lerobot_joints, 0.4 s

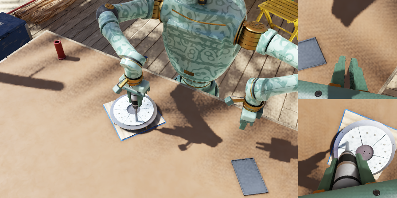R joints 122 16 -105 79 139 -100 90, 579 -65 171, 1 1 -100, 1 -100 -1, 33. L joints 109 76 -93 123 -124 111 -71, 432 350 122, 0 1 -100, -99 -15 0, 10. Torso joints 201. Base. Camera 1157 340 976, -57 -34 -75, -51 86 0
{"right_j1.pos": 121.9, "right_j2.pos": 16.1, "right_j3.pos": -104.9, "right_j4.pos": 79.1, "right_j5.pos": 138.9, "right_j6.pos": -100.2, "right_j7.pos": 89.9, "right_grip.pos": 30, "left_j1.pos": 109.5, "left_j2.pos": 76.3, "left_j3.pos": -92.6, "left_j4.pos": 123.0, "left_j5.pos": -124.5, "left_j6.pos": 111.1, "left_j7.pos": -70.9, "left_grip.pos": 9, "t1.pos": 201.2, "forward.pos": 0.0, "left.pos": 0.0, "turn_left.pos": 0.0}

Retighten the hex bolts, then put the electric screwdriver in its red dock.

{"right_j1.pos": 121.3, "right_j2.pos": 16.1, "right_j3.pos": -105.1, "right_j4.pos": 79.0, "right_j5.pos": 138.5, "right_j6.pos": -99.9, "right_j7.pos": 89.7, "right_grip.pos": 21, "left_j1.pos": 109.5, "left_j2.pos": 76.3, "left_j3.pos": -92.6, "left_j4.pos": 122.9, "left_j5.pos": -124.5, "left_j6.pos": 111.2, "left_j7.pos": -71.0, "left_grip.pos": 9, "t1.pos": 200.8, "forward.pos": 0.0, "left.pos": 0.0, "turn_left.pos": 0.0}
